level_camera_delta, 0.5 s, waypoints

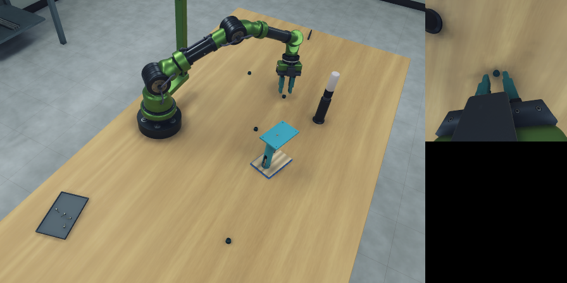R 353 928 1168, 0 97 -24, -100 0 -2, 30. Camera 1724, 3 74 68, 100 -4 0

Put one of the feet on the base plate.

R500520501500500500500
